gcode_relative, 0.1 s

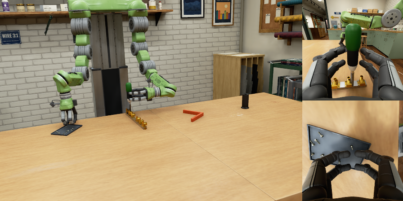R 485 -358 780, 2 5 -100, -94 34 0, 8, tips 18 -12 131, 18 12 131, -18 12 131, -18 -12 131. L 447 -2 890, -7 -100 -1, -100 7 -1, 36, tips 19 26 146, 18 -26 146, -18 -26 146, -18 26 146. Base. Camera 1921 -415 1242, -91 34 -25, 36 93 -5

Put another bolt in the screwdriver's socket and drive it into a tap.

T1 G91 G1 X0.0 Y0.0 Z0.0 A0.0 B0.0 C0.0 S8.1
T2 G91 G1 X0.0 Y0.0 Z0.0 A-0.2 B0.0 C1.5 S36.6
